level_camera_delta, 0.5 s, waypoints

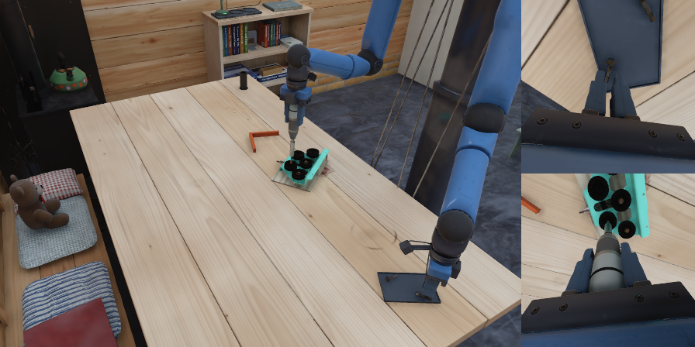R 120 657 1198, 0 100 -1, 86 0 -52, 36. L 445 847 641, -1 100 -1, 42 1 91, 13. Base. Camera 891, 0 60 80, 100 -1 0

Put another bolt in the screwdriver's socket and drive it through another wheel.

R499502500500500500464 L500500500 B500500500
